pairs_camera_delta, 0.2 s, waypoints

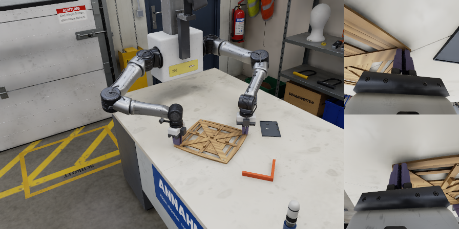R 28 142 1476, 6 86 50, 48 -47 74, 5. L 390 87 1522, 7 86 50, 98 3 -18, 5. Base. Camera 896, -6 -86 -51

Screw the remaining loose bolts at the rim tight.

R: position x=+2 y=+0 z=+0 rotation rx=+0.0 ry=+0.2 rz=+0.0 grip=+12 | L: position x=-1 y=+0 z=+0 rotation rx=+0.1 ry=-0.6 rz=-0.1 grip=+12 | base forward=+0 left=+0 turn_left=+0.0
